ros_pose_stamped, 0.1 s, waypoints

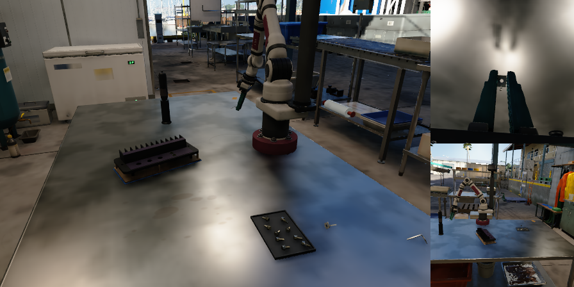R 1 -387 48, 22 -26 -94, 65 75 -5, 13. Camera 518 965 480, -25 -88 -40, -96 29 -2
pose: {position: {x: 0.0007, y: -0.3868, z: 0.0478}, orientation: {x: 0.340, y: 0.924, z: -0.084, w: 0.150}}
gripper: {position: 0.0130}

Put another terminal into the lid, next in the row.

pose: {position: {x: 0.0886, y: -0.3279, z: 0.0596}, orientation: {x: 0.121, y: 0.981, z: -0.075, w: 0.135}}
gripper: {position: 0.0112}
